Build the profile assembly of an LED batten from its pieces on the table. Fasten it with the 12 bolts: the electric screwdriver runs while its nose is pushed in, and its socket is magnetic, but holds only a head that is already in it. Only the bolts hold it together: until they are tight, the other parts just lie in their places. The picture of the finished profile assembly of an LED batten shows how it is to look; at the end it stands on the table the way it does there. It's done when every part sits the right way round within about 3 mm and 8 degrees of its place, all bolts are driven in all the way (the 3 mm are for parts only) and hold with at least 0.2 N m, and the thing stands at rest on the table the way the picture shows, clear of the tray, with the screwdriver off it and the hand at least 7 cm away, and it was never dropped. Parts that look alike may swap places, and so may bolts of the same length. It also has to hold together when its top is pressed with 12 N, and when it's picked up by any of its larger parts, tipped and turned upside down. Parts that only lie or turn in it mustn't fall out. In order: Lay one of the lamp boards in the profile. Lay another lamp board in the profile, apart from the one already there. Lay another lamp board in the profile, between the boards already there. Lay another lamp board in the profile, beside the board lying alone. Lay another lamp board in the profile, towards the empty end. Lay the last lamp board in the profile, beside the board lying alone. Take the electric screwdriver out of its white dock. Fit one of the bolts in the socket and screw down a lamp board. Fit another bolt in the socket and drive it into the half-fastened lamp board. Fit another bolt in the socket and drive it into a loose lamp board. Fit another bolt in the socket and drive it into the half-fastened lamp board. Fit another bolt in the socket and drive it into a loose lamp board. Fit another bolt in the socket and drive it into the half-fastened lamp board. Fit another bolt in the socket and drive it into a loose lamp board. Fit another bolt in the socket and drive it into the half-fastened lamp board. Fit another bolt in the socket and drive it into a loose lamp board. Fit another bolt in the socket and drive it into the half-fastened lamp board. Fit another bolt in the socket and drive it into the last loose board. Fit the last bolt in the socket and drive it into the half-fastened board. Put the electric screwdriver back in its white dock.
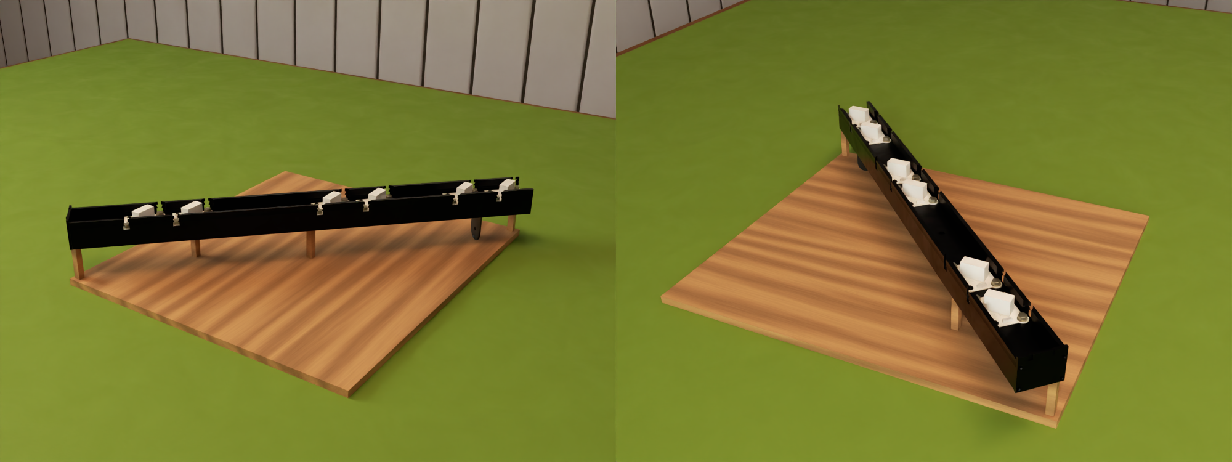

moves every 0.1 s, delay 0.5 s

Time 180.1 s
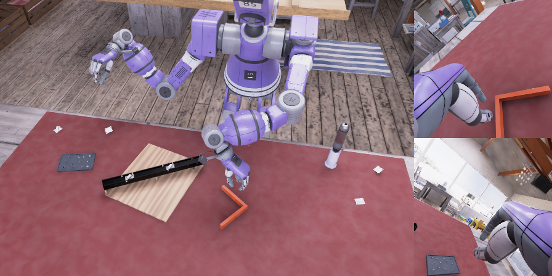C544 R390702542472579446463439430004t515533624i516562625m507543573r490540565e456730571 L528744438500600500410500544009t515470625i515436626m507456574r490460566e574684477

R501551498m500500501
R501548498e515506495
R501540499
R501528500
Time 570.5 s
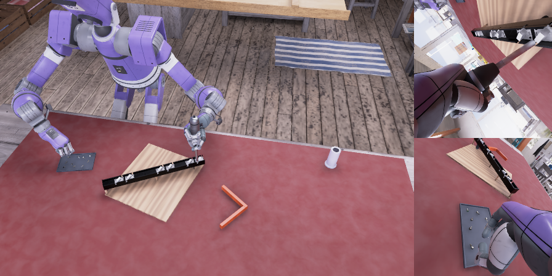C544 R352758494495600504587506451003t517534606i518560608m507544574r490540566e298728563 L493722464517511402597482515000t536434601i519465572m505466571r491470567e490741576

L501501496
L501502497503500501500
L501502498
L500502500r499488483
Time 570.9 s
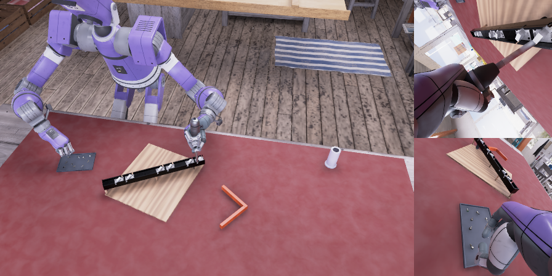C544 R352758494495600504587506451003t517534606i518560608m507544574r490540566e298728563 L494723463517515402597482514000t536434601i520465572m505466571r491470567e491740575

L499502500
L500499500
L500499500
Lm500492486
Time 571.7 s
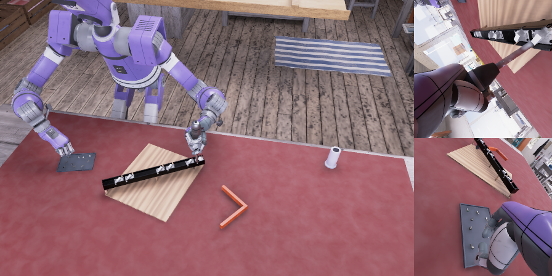C544 R352758494495600504587506451003t517534606i518560608m507544574r490540566e298728563 L494725461516520403598483513000t537434601i520465572m505466571r491470567e492738573

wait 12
Lt497493496
Lr498488483
hold
hold
Lr499488483
hold
hold
hold
hold
hold
hold
hold
hold
hold
hold
Lr500488483
hold
hold
hold
Lr499488483
hold
hold
hold
hold
hold
hold
hold
Lm501492485
hold
Lt498493496
hold
hold
hold
hold
Lm500492485
hold
Lt497493496
hold
hold
hold
Lr498488483
hold
hold
hold
hold
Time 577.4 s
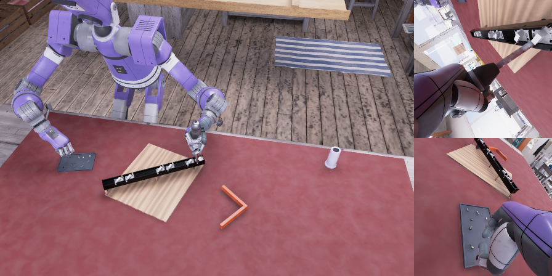C544 R352758494495600504587506451003t517534606i518560608m507544574r490540566e298728563 L494725461516519403598483513000t537435602i519465572m506466571r491470567e492739573

Lr499488483
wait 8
Lr500488483
hold
hold
hold
hold
hold
Li501492483
hold
hold
Lt497493496r499488484
Li502492483m500492486
hold
Lt497493496
hold
hold
R499500501t500497500i499503499
R496499503501497500500t500491500i499509499
R492499506503495501500t499487501i498514500
R488499509504492502500t498483505i498516503
R486498512505490502500t497484510i498517511
R485498512505490503500t498485514i499514516 Lr498488483
R486499511504492503500t500488513
R490502508503494502500t503493508i500504506
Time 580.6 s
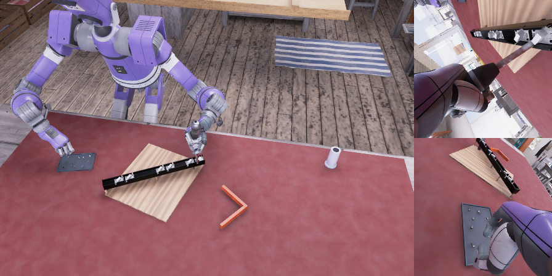C544 R350758495495600505589507454012t517528606i517566607m507544574r490540566e297728563 L494725461516519403598483513000t536435602i519465572m505466571r491470567e492739573

R494505505502496501500t502497503i500502502 Lr499488483
R498508502t500499501i500502501 Li503492483
R500508500
R500506500501500500500t498500500 Lm500492485
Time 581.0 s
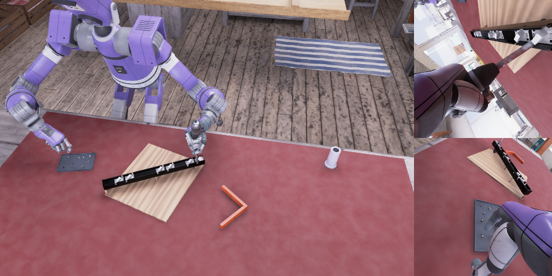C544 R344757500490599510594513467043t515507619i515588622m507544574r490540566e295725563 L494725461516519403598483513000t536435602i519465572m505466571r491470567e492739573

R500505499
R499505497
R498504496
R498502495
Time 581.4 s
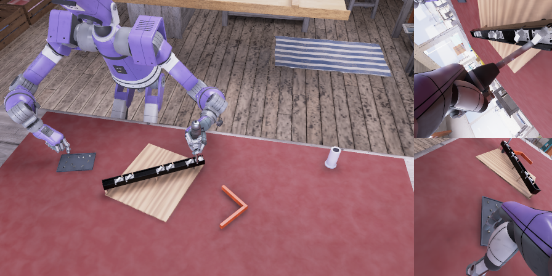C544 R342760502488599512595515472050t516502625i515591626m507544574r490540566e294724564 L494725461516519403598483513000t536435602i520465572m505466571r491470567e492739573

R499500495
R501499495
R501499496 Lr500488483
R500498498
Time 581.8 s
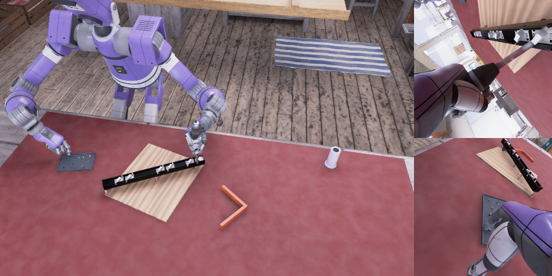C544 R342762501488598513595515472050t515503625i515591626m507544574r490540566e295725564 L494725461516519403598483513000t536435602i520465572m505466571r491470567e492739573

R500496499499500500500i500498498
R503490499499500499500t500503496i500492489 Lm501492485
R507488496498500498500t501508490i501488482 Li502492482
R516493491495500496500t501511483i501490485 Lr499488483
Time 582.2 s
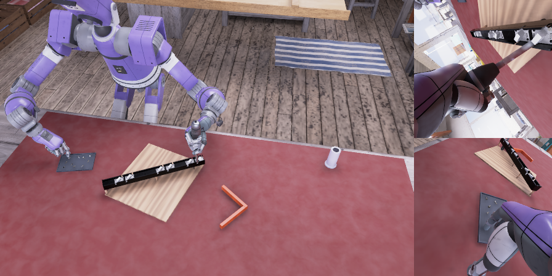C544 R342762499488598513595515472050t515503625i515591626m507544574r490540566e296725562 L494725461516519403598483513000t536435602i520465572m505466571r491470567e492739573

R524498488493499494500t501510486i501490493
R524501489494499493500t500511491i501489499
R518501491495500494500t501510497i502488500
R509501495t501510499i501489500
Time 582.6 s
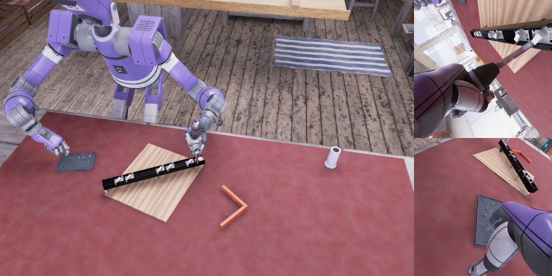C544 R342759498489599512595514472043t515505623i515584619m507544574r490540566e296724561 L494725461516519403598483513000t537435602i520465572m506466571r491470567e492739573

R502500498t501508500i501495500
Rt500506500i500496500 Lm500492485
Rt500506500
Rt500499499i501495498
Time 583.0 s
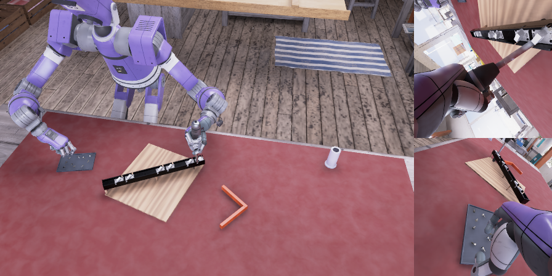C544 R352758493498600503596503472022t516519607i517570608m507544574r490540566e299726559 L494725461516519403598483513000t537435602i520465572m506466571r491470567e492739573

Rt501507495i502488494m500500498r500501498
Rt502515491i504483489m500500497r500500497
Rt502516492i503487492m500500497r500500497
Rt500497503i498510506m499500502r500500502 Lt498493495
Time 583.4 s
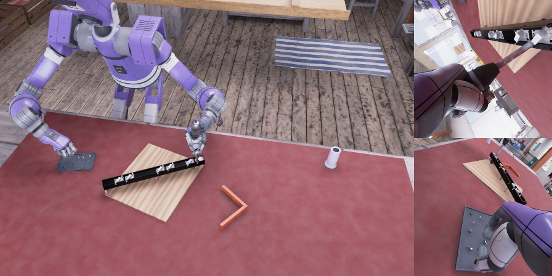C544 R354759492499600501596501472008t517530607i518562608m507544574r490540566e300727559 L494725461516519403598483513000t537435602i520465572m506466571r491470567e492739573

Rm499500502r500500503
Rt499495504m500500502
Rm500500501
hold
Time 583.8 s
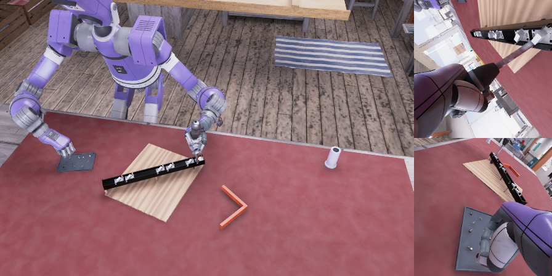C544 R353758492499600501596501472000t518538602i520550602m507544571r490540564e300727559 L494725461516519403598483513000t537435602i520465572m506466571r491470567e492739573

Rm500500501
Lt497493497r498488483
hold
hold
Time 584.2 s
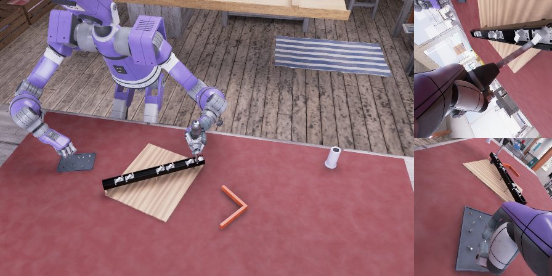C544 R353759492499600501596501472002t517534606i518560608m506544573r490540566e300727559 L494725461516519403598483513000t537434601i520465572m506466571r491470567e492739573

hold
hold
Lr499488483
hold
hold
Lt497492495
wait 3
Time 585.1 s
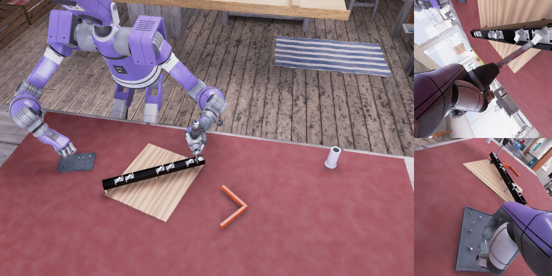C544 R353759492499600501596501472003t517534607i518560608m506543574r490540566e300727559 L494725461516519403598483513000t537435603i520465572m505466571r491470567e492739573

hold
hold
Lr500488483
Lt497492495
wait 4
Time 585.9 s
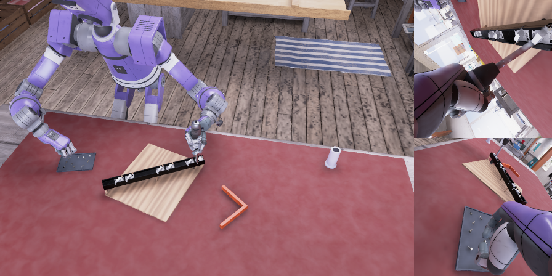C544 R353759492499600501596501472003t517534607i518560608m506543574r490540566e300727559 L494725461516519403598483513000t537435602i520465572m505466571r491470567e492739573

hold
hold
Lr499488482
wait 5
L499500500
L499504499500501500500t497492494
L500507498
L500507498501501500500i502492483
L500504498
Lt497493496
hold
L500504500
Lr498488483
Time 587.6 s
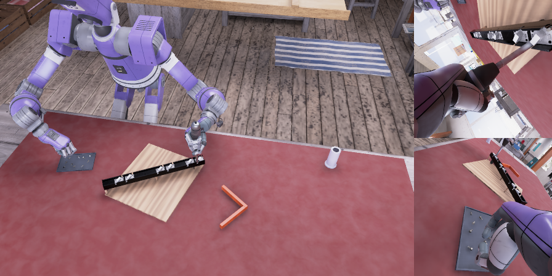C544 R353758492499600501596501472003t517534607i518560608m506543574r490540566e300727559 L494726461515520403598483512000t537434601i520465572m505466571r491470567e492739573

Lt497493496
hold
Lr499488483
Lt497493497
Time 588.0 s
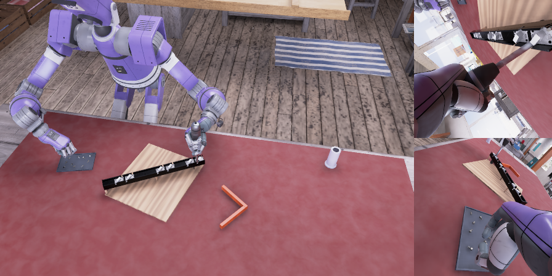C544 R353758492499600501596501472003t517534607i518560608m506543574r490540566e300727559 L494726461515521403598483511000t537434601i520465572m505466571r491470567e493738573

hold
hold
hold
Lt497493495
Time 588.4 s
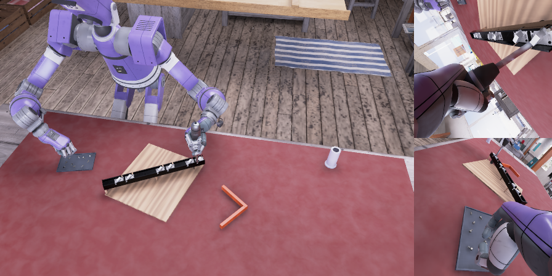C544 R353758492499600501596501472003t517534607i518560608m506543574r490540566e300727559 L494726461515521403598483511000t536434601i520465572m505466571r491470567e493738573

L500504499e503498506
Lr500488483
R500502501500502500500
R500505501500504500500
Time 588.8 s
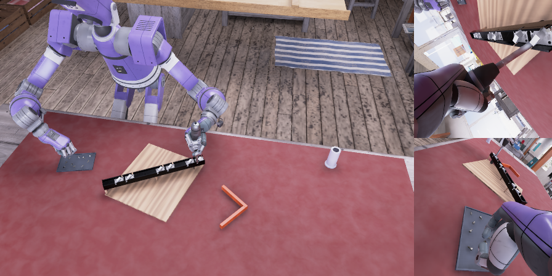C544 R353758492499600501596501472003t517534607i518560608m506543574r490540566e300727559 L494726461515521403598483512000t536435603i520465572m505466571r491470567e493738573

R500505502500504500500
R501505502499504500500 L500504500t498493496
R500505501499505500500
R500505501500505500500
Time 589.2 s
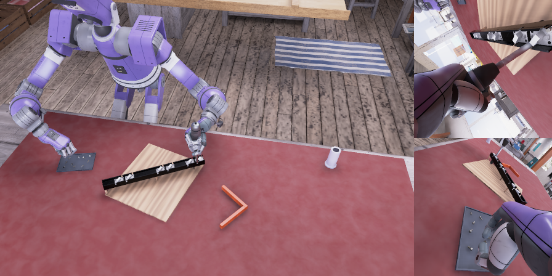C544 R353758492499600501596501472003t517534607i518560608m506543574r490540566e300727559 L494726461515521403598483512000t536435602i520465572m505466571r491470567e494737574

R500505501500504500500 Lr499488483
R500506502500504500500
R500505502500504500500 L500504499
R500505501500504500500
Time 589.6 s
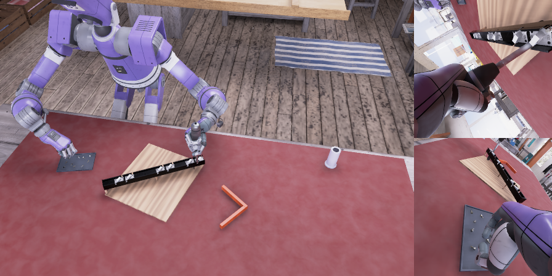C544 R354761493499600501594501466003t517534607i518560608m506543574r490540566e300729561 L494726461515521403598483512000t537435602i520465572m505466571r491470567e494737574

R500506501500504500500
R500506501500504500500 L500504500
R500506501500503500500
R500506501
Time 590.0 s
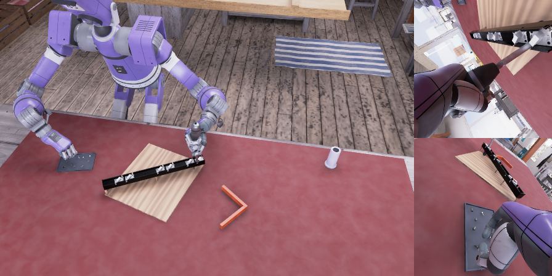C544 R353763493499600501591501459003t517534607i518560608m506543574r490540566e299730564 L494726461515521403598483512000t537435602i520465572m505466571r491470567e494737574

R500506500500501500500
R500506500
R500504500 L500504499
R500502500
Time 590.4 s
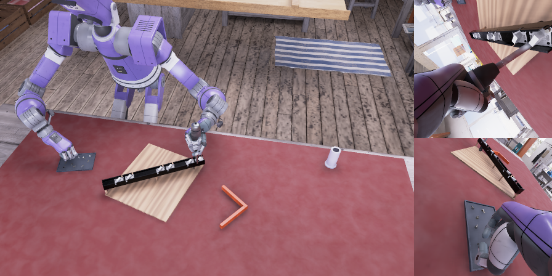C544 R353765494499600501589501454003t517534607i518560608m506543574r490540566e299731566 L494726461515521403598483512000t537435602i520465572m505466571r491470567e494737574

R500502500
R500502500
R500502500
R500502500
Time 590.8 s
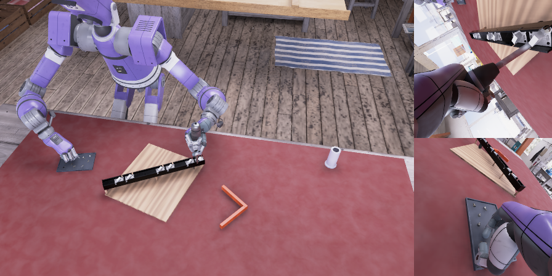C544 R353768494499600501588501453003t517534607i518560608m506543574r490540566e299732567 L494726461515521403598483512000t537435602i520465572m505466571r491470567e494737574

R500502500
R500500500i500501500
hold
hold
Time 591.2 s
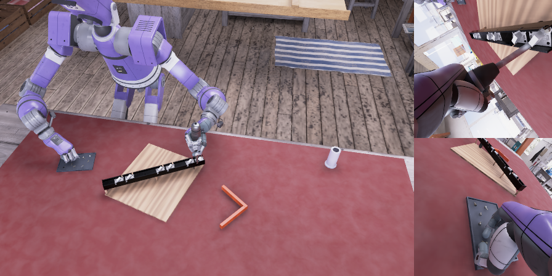C544 R353769494499600501588501453003t517534607i518560608m506543574r490540566e300732568 L494726461515521403598483512000t537435602i520465572m505466571r491470567e494737574

hold
hold
Lm500492486
Lt497492496
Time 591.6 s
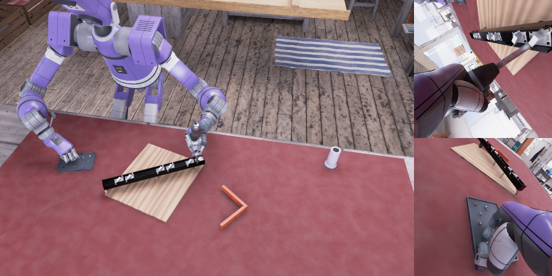C544 R353769494499600501588501453003t517534607i518560608m506543574r490540566e300733568 L494726461515521403598483512000t537435602i520465572m505466571r491470567e494737574

hold
Rt500505500i500495500
hold
Ri500495500
Ri500495500
Ri500495500
Rt500501500 Lt497492494
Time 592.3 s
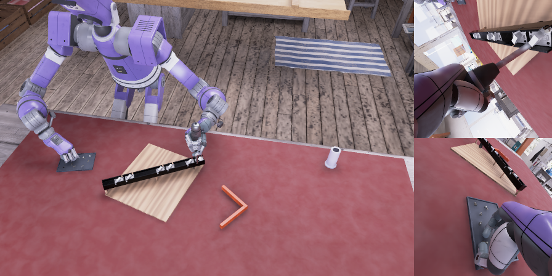C544 R353769494499600501588501453003t517534607i518560608m506544574r490540566e299732568 L494726461515521403598483512000t537435603i520465572m505466571r491470567e494737574

Rt500504500i500498500
hold
Rt501501498i501497498m500500499r500500499 Lt497492495
Rt501502497i501495497m500500497r500500497
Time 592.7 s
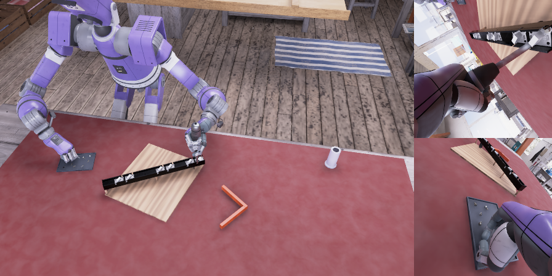C544 R353769494499600501588501453000t517539607i519554608m506543574r490540566e299732568 L494726461515521403598483512000t537435603i520465572m505466571r491470567e494737574

R500500499
R500497499t500504498m500500497r500500497
R500494499m500500497r500500497
R500493500m500500497r500500497 Lm501492486
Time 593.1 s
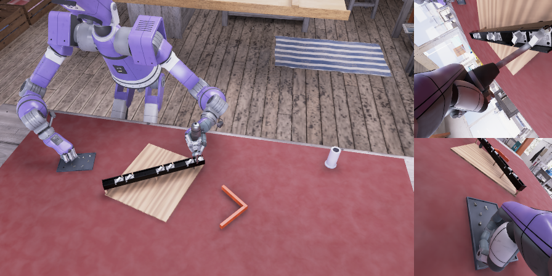C544 R353769494499600501588501453000t517540607i519553609m506543574r490540566e299732568 L494726461515521403598483512000t537434601i520465572m505466571r491470567e494737574

R499490499m500500497r500500497 Lt497493496
R498486497m500500497r500501497
R498483496m500500497
R498483496
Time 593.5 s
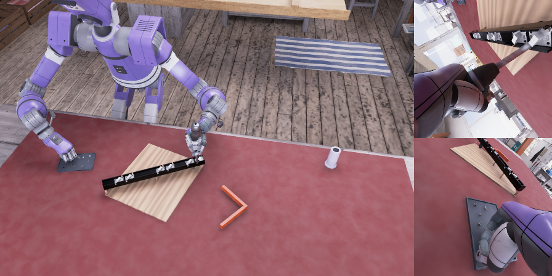C544 R353768494499600501588501453000t518539606i519551608m506544571r490540562e299732567 L494726461515521403598483512000t537434601i520465572m505466571r491470567e494737574

R499488497m500501498r500501499
hold
hold
R500500500 Li503492482
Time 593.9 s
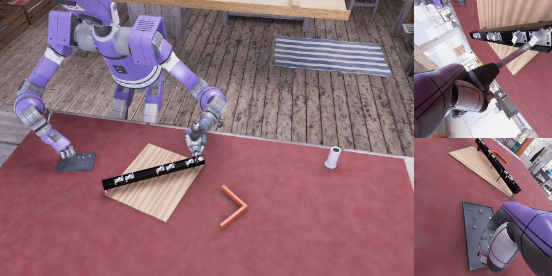C544 R353763494499600501588501453000t518539606i519551608m507544567r490541559e299731566 L494726461515521403598483512000t537435601i520465572m506466571r491470567e494737574

hold
hold
Lt497492496m500492486
hold
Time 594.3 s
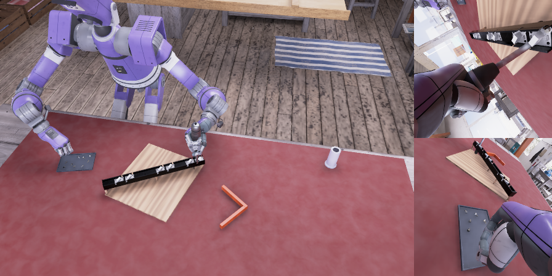C544 R352758493499600501588501453000t518539606i519551608m507545564r490542557e298729564 L494726461515521403598483512000t537435602i520465572m506466571r491470567e494737574

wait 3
R501497500498499502500 L500501501
R503494500495496503500 L499497502
R506488501489491505500 L494496505496500496500
R508482501483487507500 L489495508492500491500t497492494
R510481502480485507500 L487496510491500489500
R513483502479484506500 L487497510491500489500i502492482
R515488501478484505500 L487498509492500489500
R516491501478485503500 L487499509492500489500r498488483
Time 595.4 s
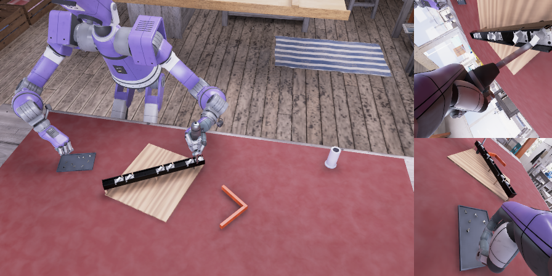C544 R353757493497600497589501455000t518539606i519551608m507545564r490542557e298729564 L494726461515520403598483511000t537435603i520465572m505466571r491470567e494737574

R518495500478485502500 L487500510491500489500
R519499500478484501500 L487500510492500489500
R520503499477484500500 L491499507495500492500r499488483
R521505499477484498500 L496497503498500498500
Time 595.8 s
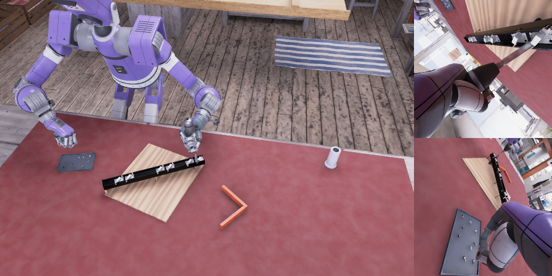C544 R357749492491594467597501475000t518539606i519551608m507545564r490542557e296727566 L489724465517505402594470514000t537434601i520465572m505466571r491470567e490741580

R522506499477484497500 L501491499502500504500
R522506498477484495500 L504485497506501507500
R521507497478484494500 L504478497506502506500
R519507497480485494500 L501474498504503504500e514490485
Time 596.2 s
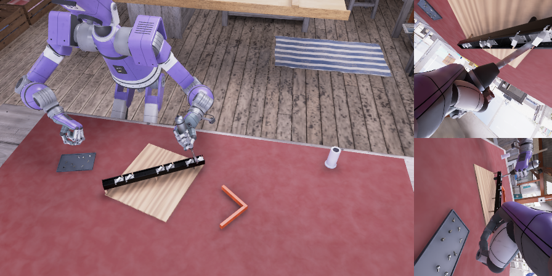C544 R365746491499577436600501499000t518539606i519551608m507545564r490542557e295730571 L483723469516490402588456519000t537434601i520465572m505466571r491470567e485744587

R514505497485489495500 L488471499503506504500
R509503498489493496500 L475468499504509504500
R504501499 L464478499504510504500
R501500500498499499500 L455490499504510504500
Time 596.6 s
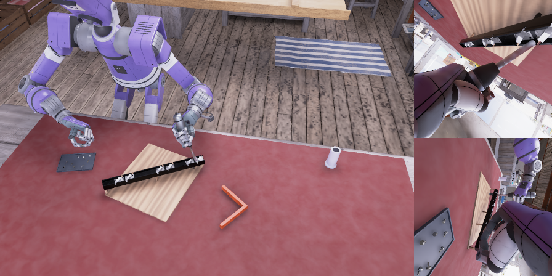C544 R376747489520550416597500523000t518539606i519551608m507545564r490542557e295733577 L483720469516491402589458518000t537434601i520465572m505466571r491470567e487743585

Ri501495497 L452499499504509504500t498492496
R500500500 L450501500504509503500r500488483
L450502500504509503500e497501483
L450502500504509503500
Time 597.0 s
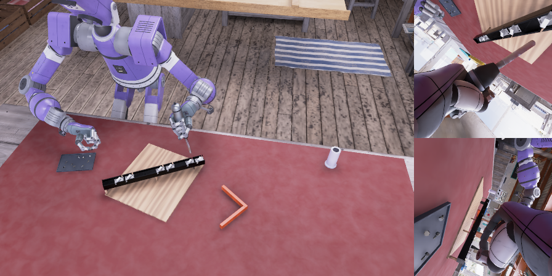C544 R383749488538527412592500539000t517539606i519551608m507545564r490542557e296733576 L478708469508497400592463508000t537434601i520465572m505466571r491470567e493738578

L449502499504509503500
L449501499505509503500i502492483e493501473
L449501498505509502500
L450501497505509502500
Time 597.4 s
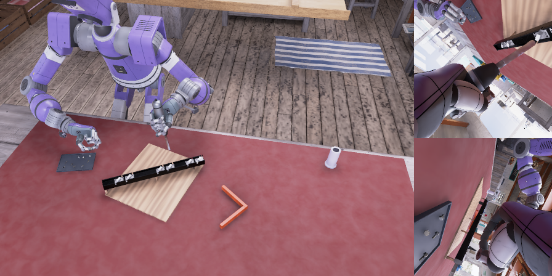C544 R383749488539526411592500540000t517539606i519551608m507545564r490542557e297734577 L456706468494503400595468493000t537435602i520465572m505466571r491470567e495736572

L450500497505510502500e480503468
L449500498505510502500r499488483
L450501498505509502500
L449501499505510502500
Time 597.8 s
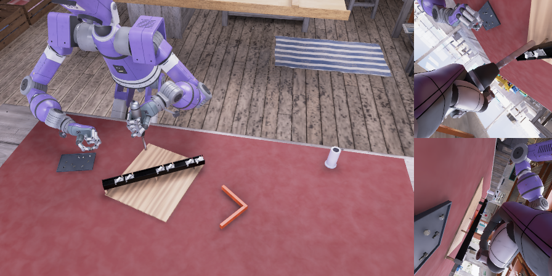C544 R383749488539526411592500540000t517539606i519551608m507545564r490542557e297734577 L430707468479508403594474478000t537435602i520465572m505466571r491470567e491736558

L454504498506509503500t497492495e470504477
L460509498508508505500
L473516497509506508500
L489523496510503511500
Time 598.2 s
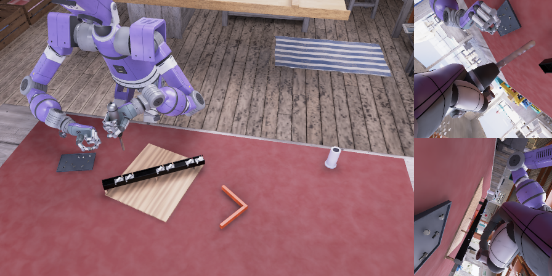C544 R383748488539526411592500540000t517539606i519551608m507545564r490542557e297734577 L411708467468513406591478466000t537435602i520465572m505466571r491470567e484737548

L500527496511501512500
L505528495511501512500
L505523495508500510500t496492495
L504517496506500507500
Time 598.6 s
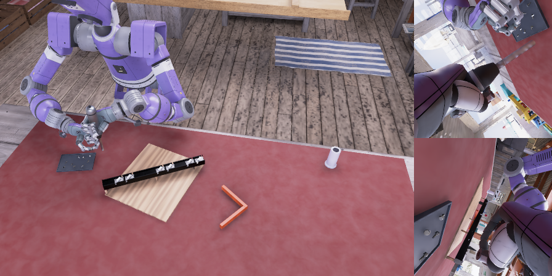C544 R383749488539526411592500540000t517539606i519551608m507545564r490542557e297734577 L390710466455519413587486453000t537435602i520465572m505466571r491470567e471739538

L503509498504500503500r498488484
hold
hold
hold
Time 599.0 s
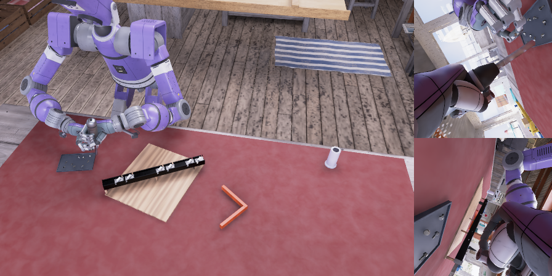C544 R383748488539526411592500540000t517539606i519551608m507545564r490542557e297734577 L388722464449523417586509449000t537435602i520465572m505466571r491470567e468744544

hold
hold
hold
Lt497492495r499488484
